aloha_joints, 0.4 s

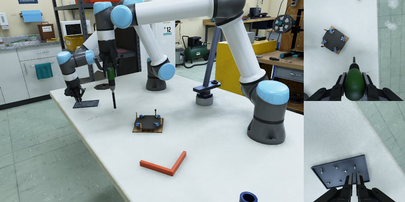R joints -11 25 104 122 103 121, 613 -451 812, -17 -20 -97, 74 -67 1, 7. L joints 35 26 69 95 90 120, 535 -82 1033, 0 0 -100, 100 -9 0, 36. Camera 917 860 1295, -50 -78 -38, -83 55 -5
[0.617, 0.454, 1.200, 1.656, 1.570, 2.098, 0.42, -0.200, 0.440, 1.824, 2.125, 1.793, 2.119, 0.09]

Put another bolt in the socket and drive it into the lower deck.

[0.617, 0.453, 1.198, 1.654, 1.569, 2.098, 0.31, -0.199, 0.445, 1.826, 2.133, 1.794, 2.119, 0.10]
